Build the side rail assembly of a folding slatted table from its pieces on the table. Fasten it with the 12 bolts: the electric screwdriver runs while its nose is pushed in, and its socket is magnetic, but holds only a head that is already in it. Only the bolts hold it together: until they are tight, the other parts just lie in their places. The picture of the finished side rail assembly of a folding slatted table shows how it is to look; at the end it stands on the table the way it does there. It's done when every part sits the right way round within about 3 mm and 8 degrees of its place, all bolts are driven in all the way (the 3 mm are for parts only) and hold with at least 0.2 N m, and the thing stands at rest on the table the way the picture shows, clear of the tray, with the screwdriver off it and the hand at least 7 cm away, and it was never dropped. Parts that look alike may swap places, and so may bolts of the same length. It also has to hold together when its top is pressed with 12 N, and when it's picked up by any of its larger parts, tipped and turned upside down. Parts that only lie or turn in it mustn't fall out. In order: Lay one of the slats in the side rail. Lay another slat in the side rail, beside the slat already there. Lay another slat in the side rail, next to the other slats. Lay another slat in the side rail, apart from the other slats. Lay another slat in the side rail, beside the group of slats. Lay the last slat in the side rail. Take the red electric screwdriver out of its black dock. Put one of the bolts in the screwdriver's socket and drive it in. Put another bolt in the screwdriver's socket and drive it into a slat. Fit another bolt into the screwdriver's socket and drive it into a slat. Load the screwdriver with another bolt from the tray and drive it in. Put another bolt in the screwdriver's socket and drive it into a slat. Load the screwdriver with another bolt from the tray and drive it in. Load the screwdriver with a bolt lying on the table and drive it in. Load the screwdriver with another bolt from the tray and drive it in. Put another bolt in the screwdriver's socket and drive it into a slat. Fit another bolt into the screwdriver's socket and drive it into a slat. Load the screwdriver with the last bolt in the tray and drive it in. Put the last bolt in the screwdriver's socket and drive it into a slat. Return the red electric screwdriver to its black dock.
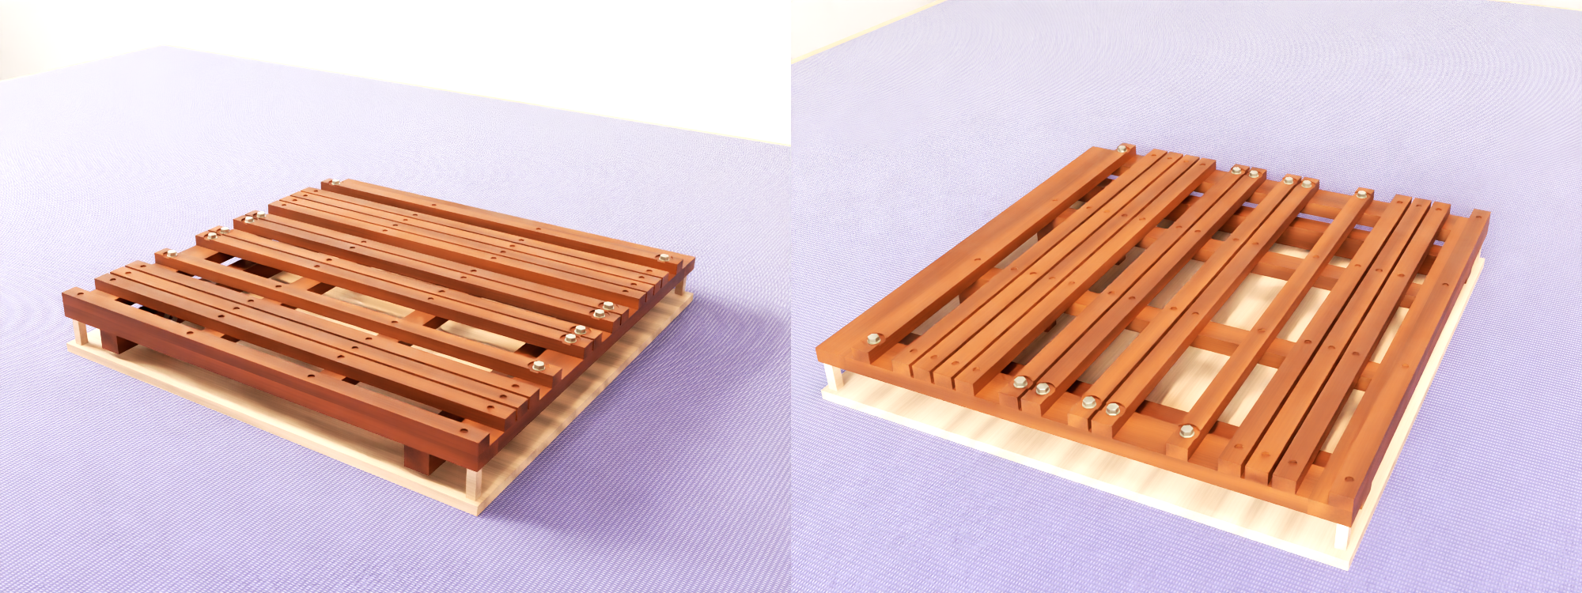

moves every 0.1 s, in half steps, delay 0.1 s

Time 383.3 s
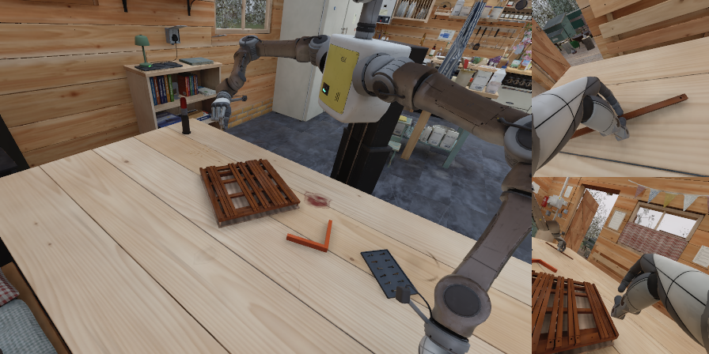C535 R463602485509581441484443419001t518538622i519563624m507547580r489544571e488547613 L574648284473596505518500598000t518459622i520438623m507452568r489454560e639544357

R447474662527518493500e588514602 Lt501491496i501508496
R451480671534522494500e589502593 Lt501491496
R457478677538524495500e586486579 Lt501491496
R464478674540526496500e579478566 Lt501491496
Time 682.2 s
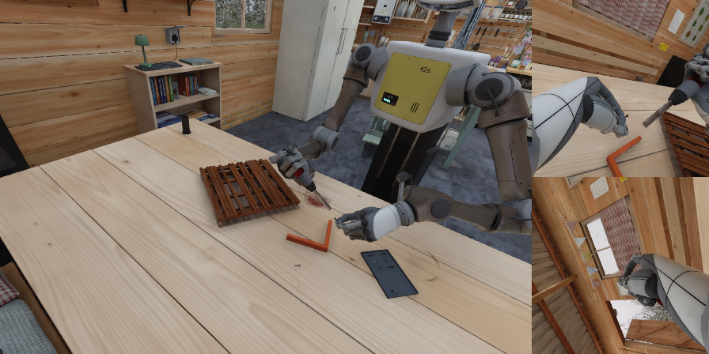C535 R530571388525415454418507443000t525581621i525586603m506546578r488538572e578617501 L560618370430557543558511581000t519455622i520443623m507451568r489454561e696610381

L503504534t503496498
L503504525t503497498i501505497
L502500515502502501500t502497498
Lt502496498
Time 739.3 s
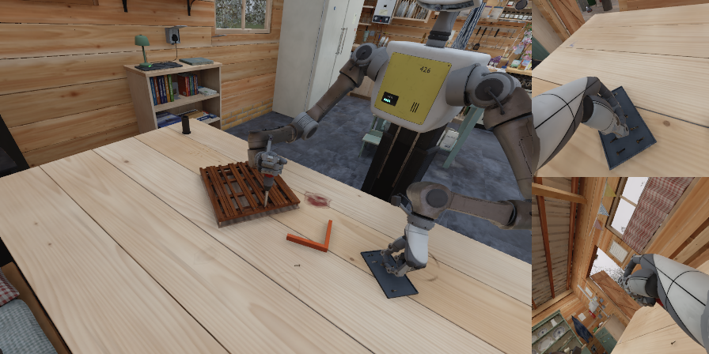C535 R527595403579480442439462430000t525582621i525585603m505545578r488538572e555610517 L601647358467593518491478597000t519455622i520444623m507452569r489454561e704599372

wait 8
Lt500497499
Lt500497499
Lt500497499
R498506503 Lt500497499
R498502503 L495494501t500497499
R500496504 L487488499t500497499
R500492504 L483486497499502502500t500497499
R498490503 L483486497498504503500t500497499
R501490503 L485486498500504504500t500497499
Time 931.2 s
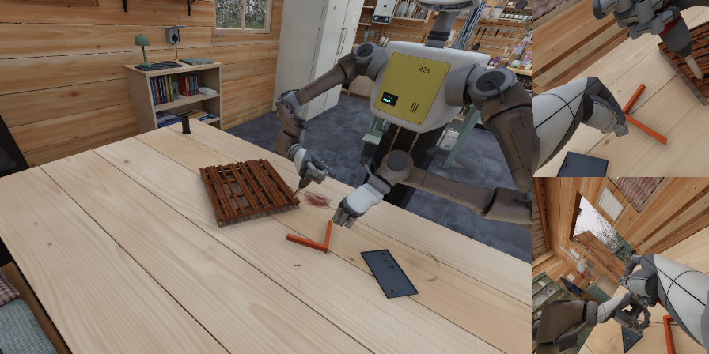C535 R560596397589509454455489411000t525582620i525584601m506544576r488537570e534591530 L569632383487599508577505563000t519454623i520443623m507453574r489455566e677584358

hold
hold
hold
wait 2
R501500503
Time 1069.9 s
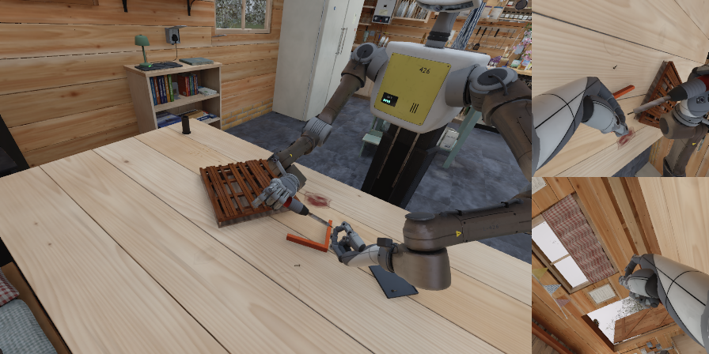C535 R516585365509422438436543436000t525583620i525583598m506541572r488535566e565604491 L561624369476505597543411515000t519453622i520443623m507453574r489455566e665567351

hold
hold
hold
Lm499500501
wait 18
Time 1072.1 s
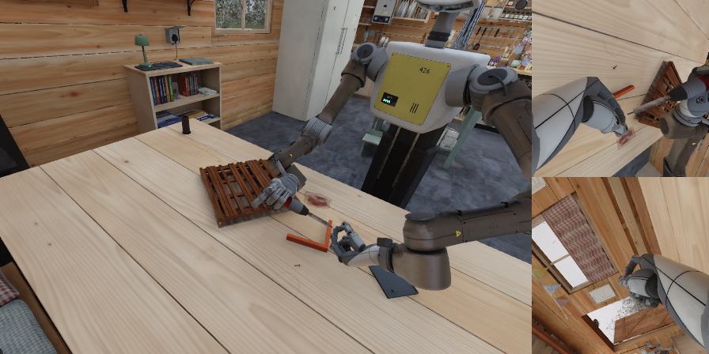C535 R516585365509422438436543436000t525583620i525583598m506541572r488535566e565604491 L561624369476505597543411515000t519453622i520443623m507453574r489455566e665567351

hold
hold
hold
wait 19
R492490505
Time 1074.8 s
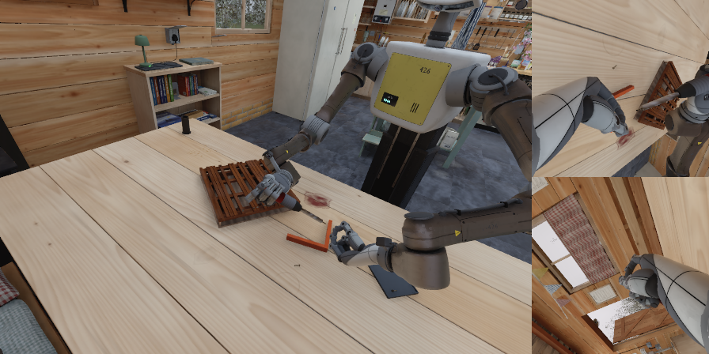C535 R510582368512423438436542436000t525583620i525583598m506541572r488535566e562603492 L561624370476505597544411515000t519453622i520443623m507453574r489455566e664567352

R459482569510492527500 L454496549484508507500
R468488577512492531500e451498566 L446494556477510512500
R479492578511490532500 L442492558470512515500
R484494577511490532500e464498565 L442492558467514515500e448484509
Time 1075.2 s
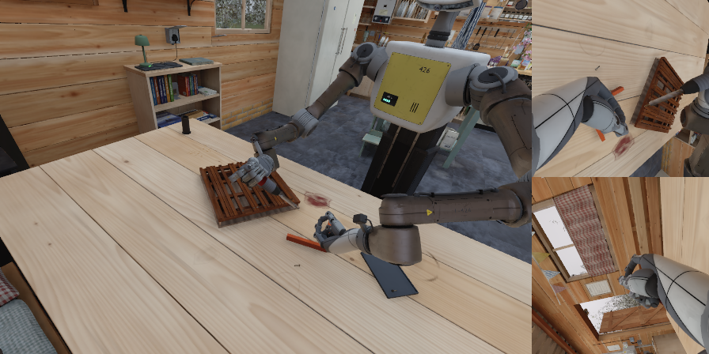C535 R502580383532433433432532435000t525583620i525583598m506541572r488535566e550602508 L549624381483519597551418525000t519453622i520443623m507453574r489455566e656566353

R486494578511490532500 L443494559467514515500
R486494578511490532500 L443496559467514515500
R486496578513490533500 L441494560467514515500
R486496578511490532500 L441494560467514515500e438482521
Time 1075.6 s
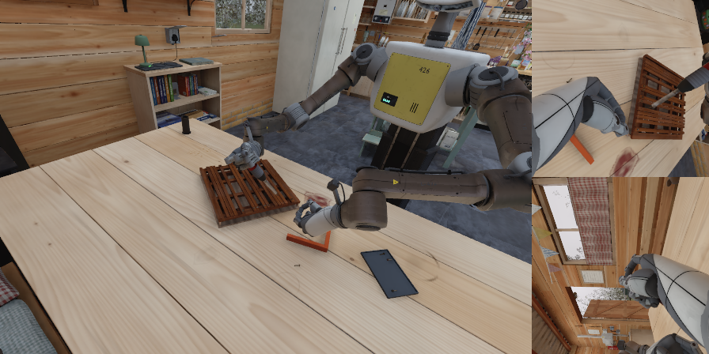C535 R500581399551449431430522432000t525583620i525583598m506541572r488535566e542600524 L537625392490540591563432536000t519453622i520443623m507453574r489455566e645563355

R488494579511490532500m500501496 L442494561467514515500
R488494579511490532500 L444494562467514515500
R486494578513488533500 L444494562466512517500
R487494576512488535500 L443496559466512517500
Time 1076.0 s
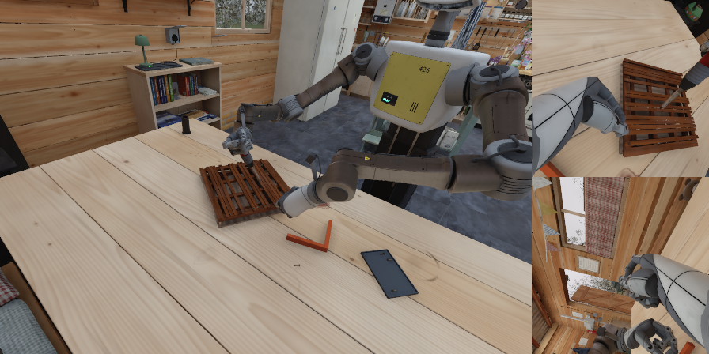C535 R497581413564465431430513429000t525583620i525583598m506541571r488535566e538597534 L526625402494557582573446542000t519453622i520443623m507453574r489455566e635560359

R490494575510490534500i500494498 L445496560467514515500
R490496575511490532500e479470543 L445494560467514515500e436496541
R490498575511488532500 L445496560468514518500
R490504571510488534500 L445496560468514518500
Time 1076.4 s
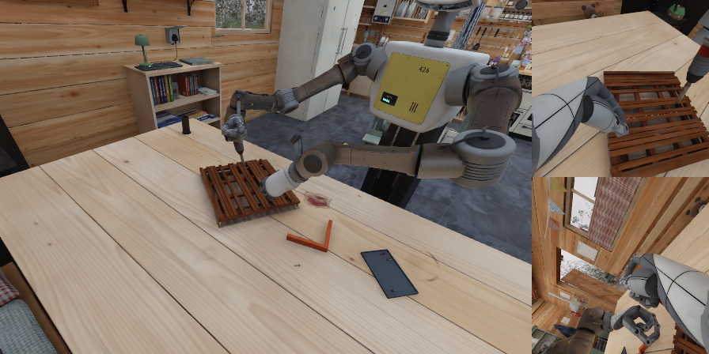C535 R495582431575490435435502424000t525583620i525583598m506541571r488535566e533590548 L511625415495576565584468544000t519453622i520443623m507453574r489455566e620558368

R490516567511490532500 L445498560467514515500
R494528552510492527500 L447498557470512515500e442504558
R497542536506494517500m500501496 L451498555476510513500
R501540517504496509500e501504491 L463498543482506510500
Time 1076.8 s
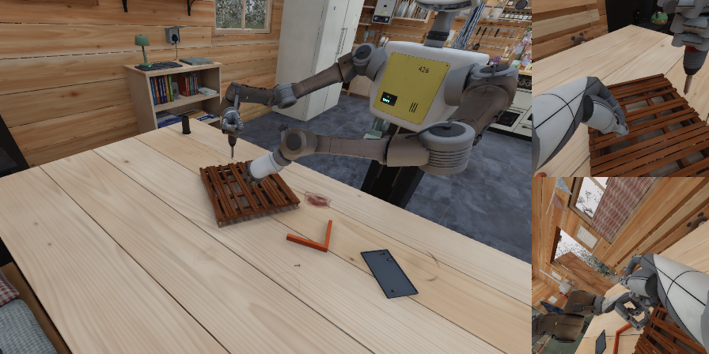C535 R493588442579507438439495421000t525583620i525583598m506541571r488535566e532588553 L501625426493587549590484540000t519453622i520443623m507453574r489455566e611558376

R503528507 L475498527490502506500
R504514500 L487498513
R505508499501500503500 L493498508499500502500
R504504498 L496498507
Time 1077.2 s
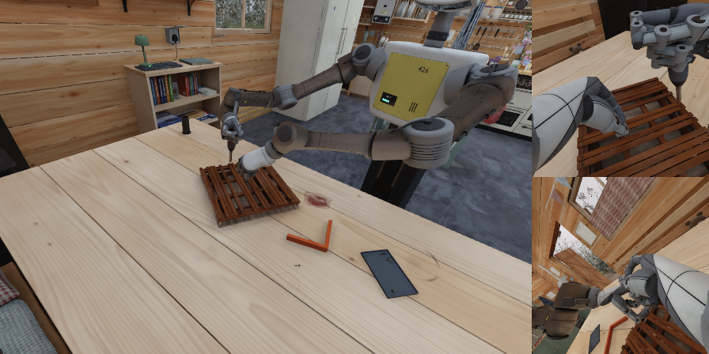C535 R493594444579509439440494420000t525583620i525583598m506541571r488535566e533590553 L495625431491589544591490539000t519453622i520443623m507453574r489455566e604559384

R503502499501500503500 L499498506
R503500499 L499498502
hold
R503498499 L503498499
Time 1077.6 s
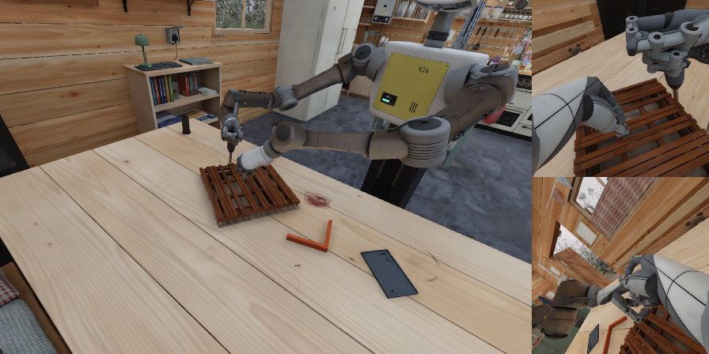C535 R493596443579509439440494420000t525583620i525583598m506541571r488535566e534590552 L494625432491589544591490539000t519453622i520443623m507453574r489455566e603559385

hold
hold
hold
hold
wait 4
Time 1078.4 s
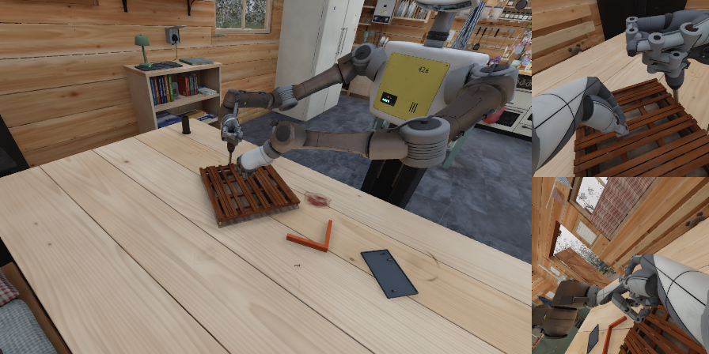C535 R493596443579509439440494420000t525583620i525583598m506541571r488535566e534590552 L494625432491589544591490539000t519453622i520443623m507453574r489455566e603559385

hold
hold
hold
hold
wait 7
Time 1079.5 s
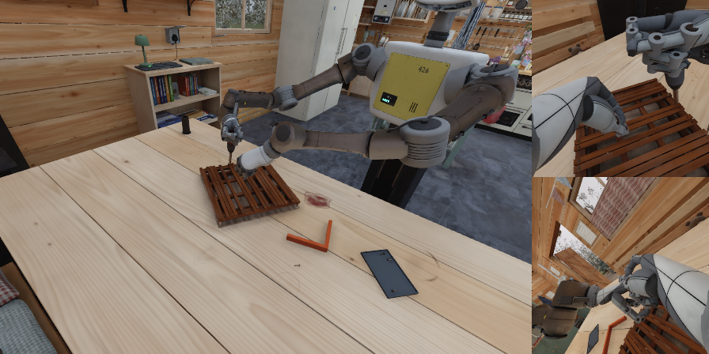C535 R493596443579509439440494420000t525583620i525583598m506541571r488535566e534590552 L494625432491589544591490539000t519453622i520443623m507453574r489455566e603559385

hold
hold
hold
hold
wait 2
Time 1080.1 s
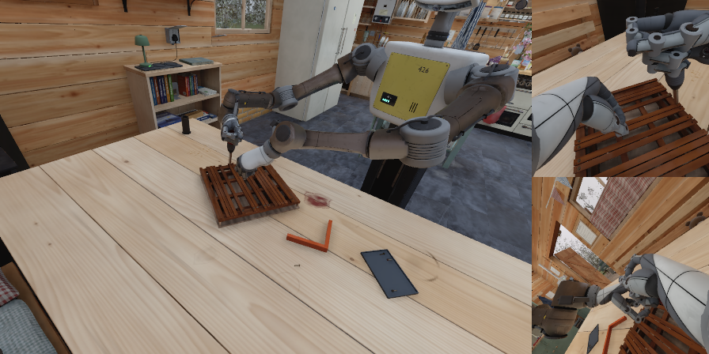C535 R493596443579509439440494420000t525583620i525583598m506541571r488535566e534590552 L494625432491589544591490539000t519453622i520443623m507453574r489455566e603559385

hold
hold
hold
hold
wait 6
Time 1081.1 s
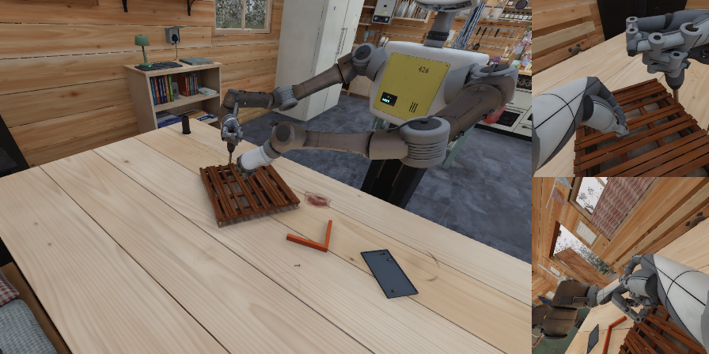C535 R493596443579509439440494420000t525583620i525583598m506541571r488535566e534590552 L494625432491589544591490539000t519453622i520443623m507453574r489455566e603559385

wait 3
R504498500
hold
R504500500
R504500500
R504502500
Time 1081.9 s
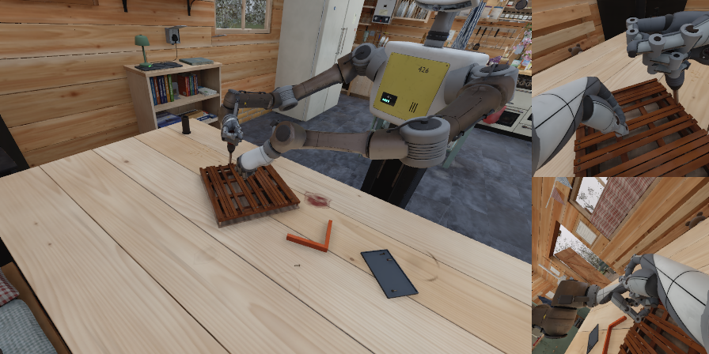C535 R493596444579509439440494420000t525583620i525583598m506541571r488535566e534591552 L494625432491589544591490539000t519453622i520443623m507453574r489455566e603559385

hold
R504500500
hold
R503498502
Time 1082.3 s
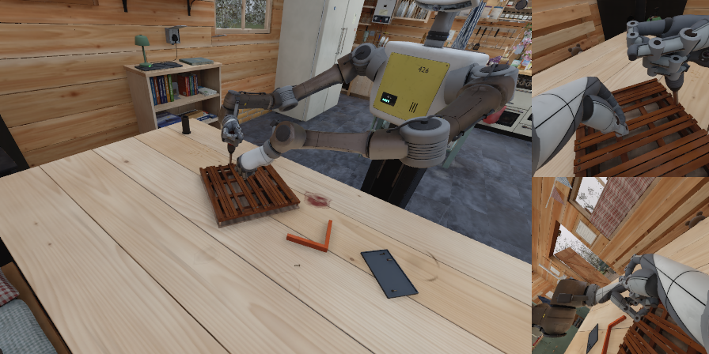C535 R493597444579509439440494420000t525583620i525583598m506541571r488535566e534591552 L494625432491589544591490539000t519453622i520443623m507453574r489455566e603559385

hold
R502500501
R502498504
R502492508495500501500
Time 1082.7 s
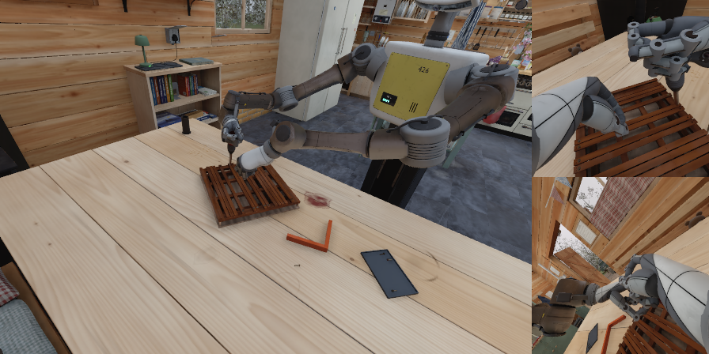C535 R493597444579509439440494420000t525583620i525583598m506541571r488535566e534591552 L494625432491589544591490539000t519453622i520443623m507453574r489455566e603559385

R501486517490500501500
R499482529483500497500
R496478537479500497500
R495480539477500496500
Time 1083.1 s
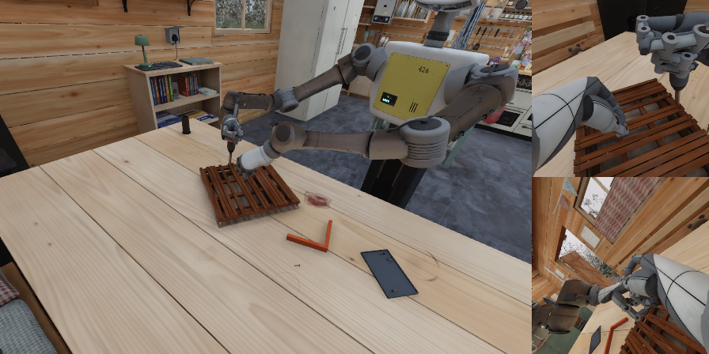C535 R492595448579504439439489421000t525583620i525583598m506541571r488535566e536593553 L494625432491589544591490539000t519453622i520443623m507453574r489455566e603559385

R494482541475500495500e506510490
R494484541475498495500
R495486539479498497500
R498492534480498498500
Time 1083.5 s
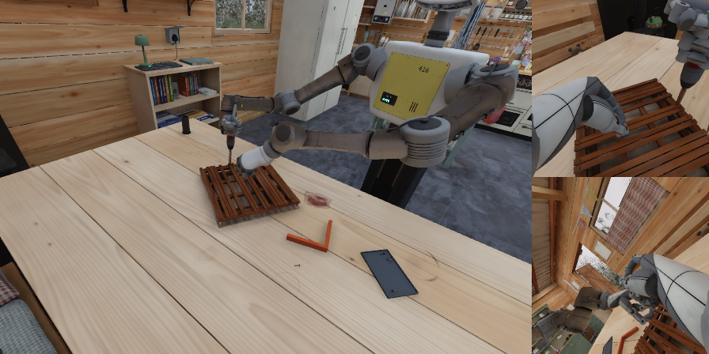C535 R490591458579488440439476425000t525583620i525583598m506541571r488535566e539597553 L494625432491589544591490539000t519453622i520443623m507453574r489455566e603559385

R497492528483500497500
R499496518489500498500m500501496
R502496508
hold
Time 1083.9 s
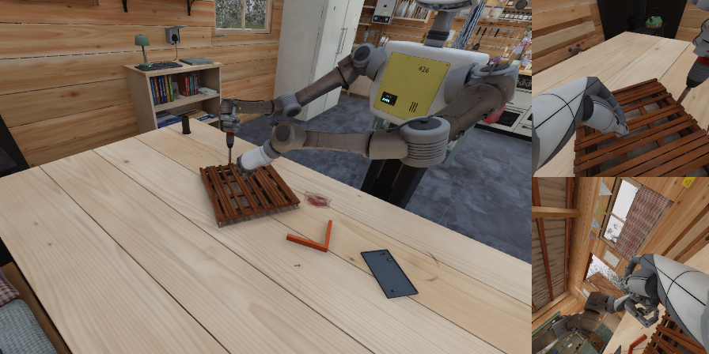C535 R488590463578480441438470428000t525583620i525583598m506541571r488535566e540598552 L494625432491589544591490539000t519453622i520443623m507453574r489455566e603559385

R503496502
R504496500
hold
hold
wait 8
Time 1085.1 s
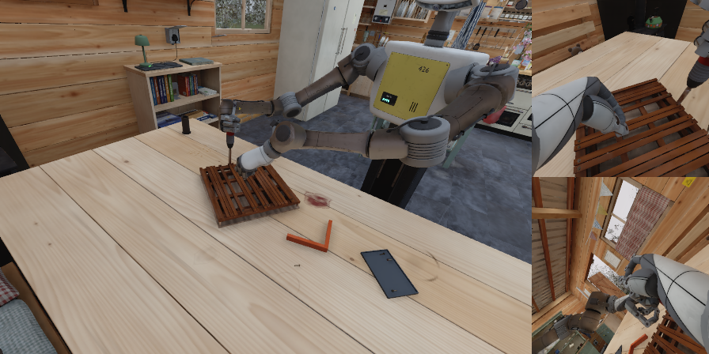C535 R488590463579480441438470427000t525583620i525583598m506541571r488535566e540598552 L494625432491589544591490539000t519453622i520443623m507453574r489455566e603559385

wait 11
R503502499
R503506499
R504506500
R504506500
R504508500
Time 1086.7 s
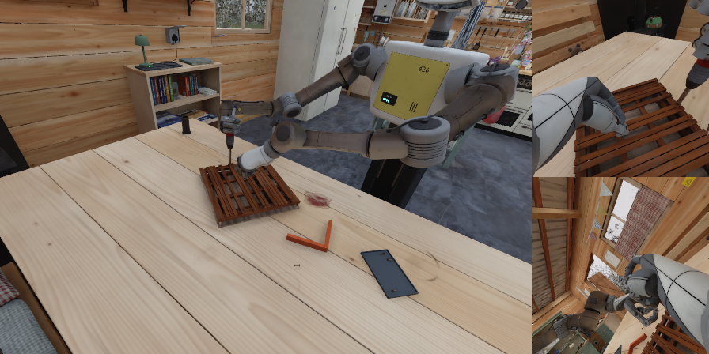C535 R489591463579480441438469428000t525583619i525583598m506541571r488535566e540598552 L494625432491589544591490539000t519453622i520443623m507453574r489455566e603559385

R503508499
hold
R502504501
hold
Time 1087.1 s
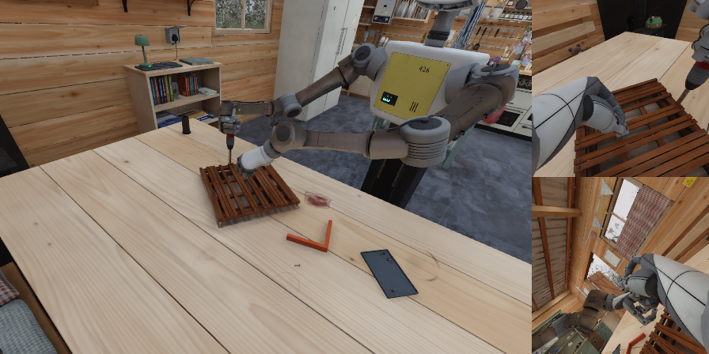C535 R489592463579481441439469427000t525583619i525583598m506541571r488535566e540598551 L494625432491589544591490539000t519453622i520443623m507453574r489455566e603559386

R502504501499500497500
hold
Re515524467
R502506501
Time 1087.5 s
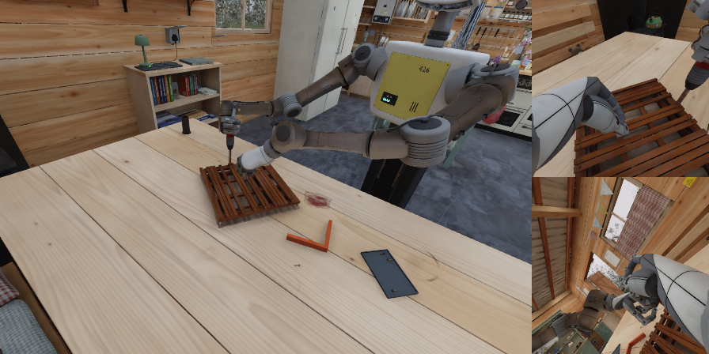C535 R489592463579481441439469427000t525583619i525583598m506541571r488535566e541600549 L494625432491589544591490539000t519453622i520443623m507453574r489455566e603559386

hold
hold
R502506501
R502506501
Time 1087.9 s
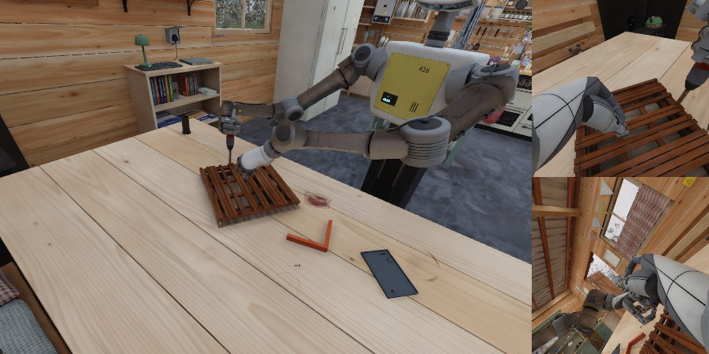C535 R489593463579481441439469427000t525583619i525583598m506541571r488535566e542601548 L494625432491589544591490539000t519453622i520443623m507453574r489455566e603559386

L505498499
L522500490500498500500
R502506501 L542504476500496500500
L564508464500490500500e547512449
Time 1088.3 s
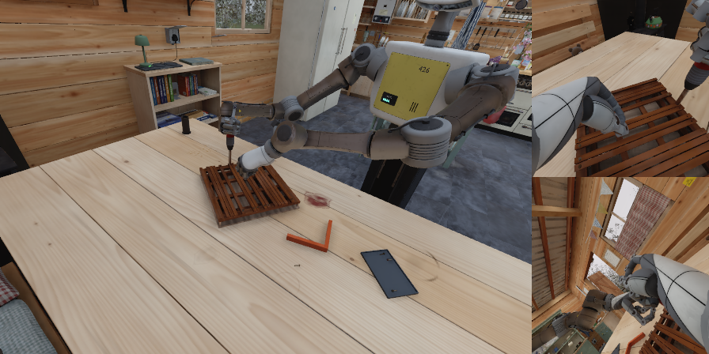C535 R489593463579481441439469427000t525583619i525583598m506541571r488535566e542601548 L497625430491590543591490540000t519453622i520443623m507453574r489455566e607561382

L578510456501484498500
L588512450502476497500
L594512449501470494500
R502506501 L595512447501468494500e573518453
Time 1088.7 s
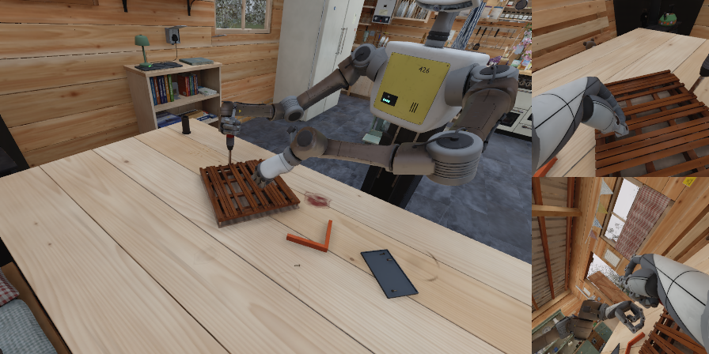C535 R489593463579482441439469427000t525583619i525583598m506541571r488535566e542602548 L511627422486590542586489551000t519453622i520443623m507453574r489455566e618564372

L596512448501468494500
L598510449503466495500
L598510449503466495500e574512463
R502506501 L596508448501466494500t499500500i500501500m500500502r500501501
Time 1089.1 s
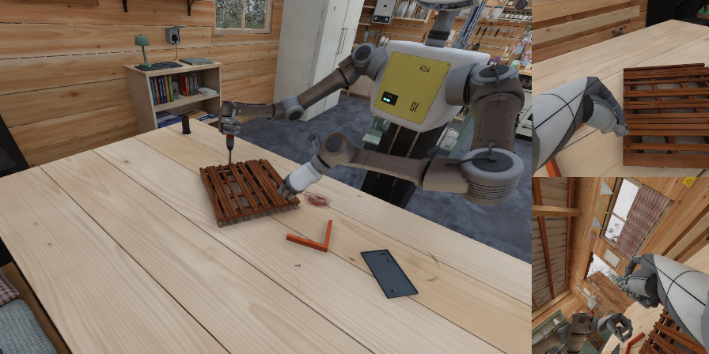C535 R489593463579482441439469427000t525583619i525583598m506541571r488535566e542601547 L531629411479590539570486570000t519453622i520443623m507453574r489455566e635569362

L596508448502466492500t500502500i500499500m500501503r500501503
R501506503 L596510448502466492500t499505500i499496500m500500505r500501504
L594510449501466494500t499505500m500500502r500500504e570500477
L595510447501466494500m500500502r500500502
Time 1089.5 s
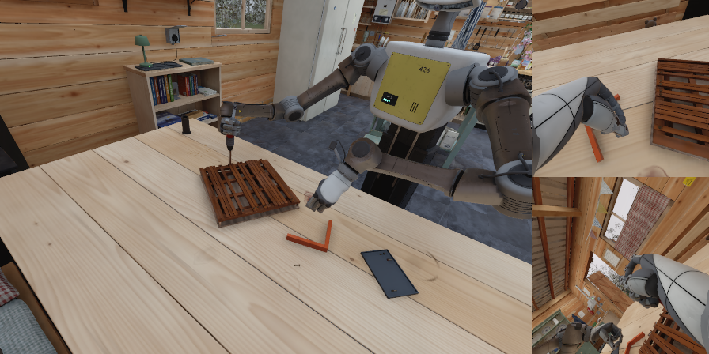C535 R489593463579482441439469427000t525583619i525583598m506541571r488535566e542602548 L553631399472590534547483586000t518457622i519441623m507454578r489457570e655570355

L596510448500466493500m500500502
R502506501 L596508448500466493500e574492486
R503508502 L598508449501466494500
L596508448501466494500
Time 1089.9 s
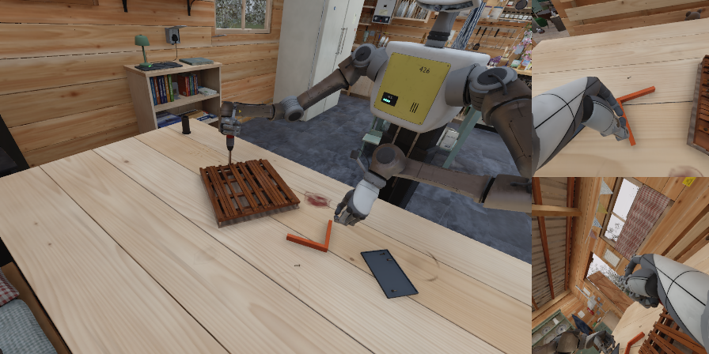C535 R489593463579482441439469427000t525583619i525583598m506541571r488535566e542601547 L574633388467591526524481595000t518459622i519439624m507454580r489456571e672569352

R501508503 L596510448501464494500e571484491
L594512449501464494500
L593514450501466494500
L592518452501468494500
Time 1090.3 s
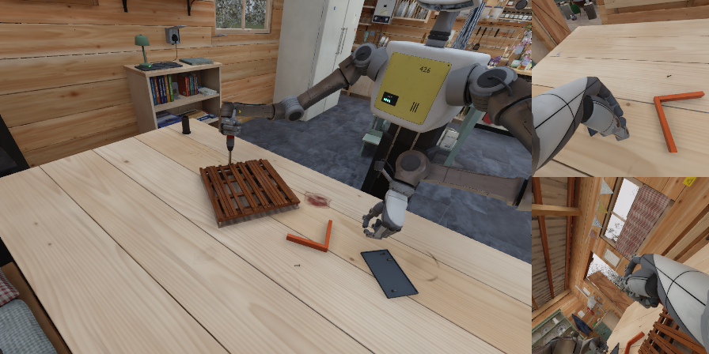C535 R489594463579482441439469427000t525583619i525583598m506541571r488535566e542601547 L594635377464591519498479598000t518459622i519439624m507454580r489456571e688566351

R501508503 L585526455500472496500e560480501
L568538464500480496500
L549546473499488497500
L525540485499494497500
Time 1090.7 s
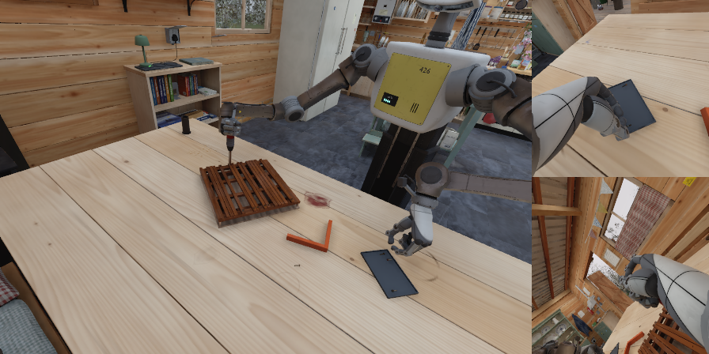C535 R489594463579482441439469427000t525583619i525583598m506541571r488535566e542602547 L610642368464592513481478596000t518459622i519439624m507454580r489456571e700563352

L509528496
L502516501
R501508505 L501510503
L501506503
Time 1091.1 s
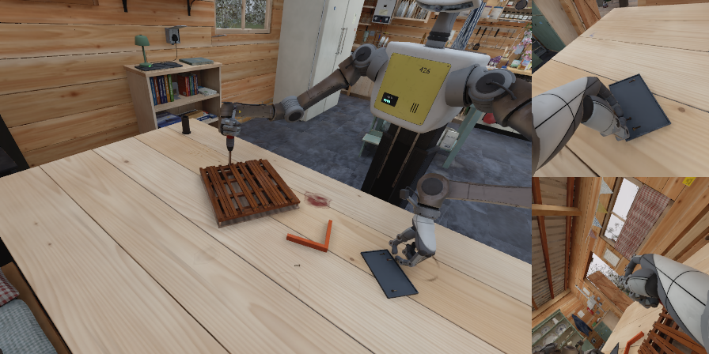C535 R489594463579482441439469427000t525583619i525583598m506541571r488535566e542602547 L613648367465593513479479595000t518459622i519439624m507454580r489456571e700566352

Rm500501496r499502496 L499504502
L500502500
hold
R501508503 L502500501
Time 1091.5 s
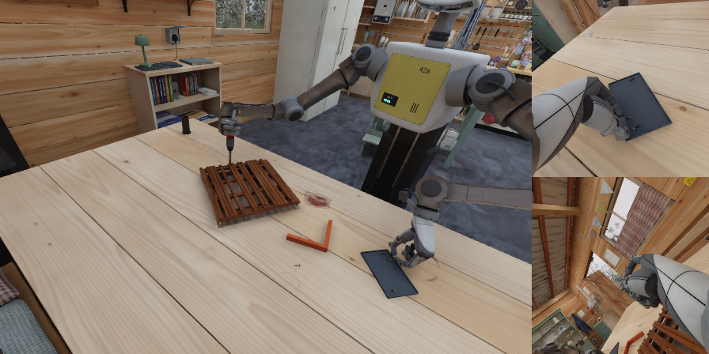C535 R489594463579482441439469427000t525583619i525583598m506541570r488535566e542602547 L613649367465593513479479595000t518459622i519439624m507454580r489456571e700566353

hold
hold
hold
L499498502
hold
R500508504
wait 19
L500484500
